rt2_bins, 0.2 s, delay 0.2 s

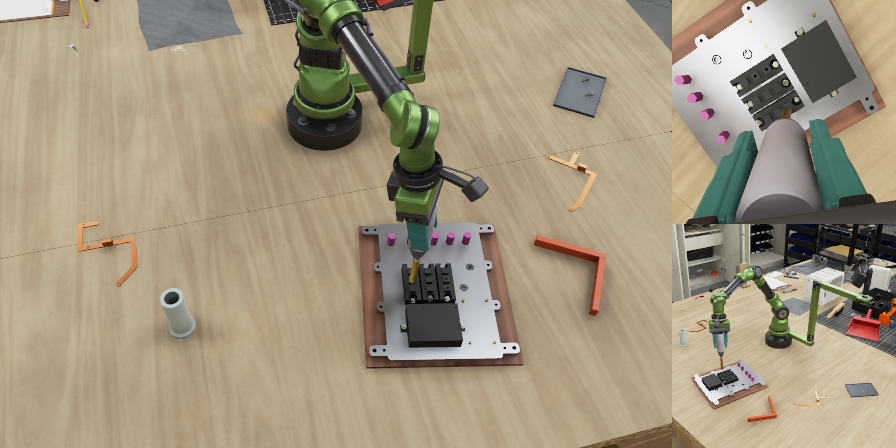R 487 47 211, 10 14 -98, 83 -56 0, 39. Camera 1047 -240 1033, -59 15 -79, 24 97 0

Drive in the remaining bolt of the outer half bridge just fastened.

0 115 130 128 128 128 128 173
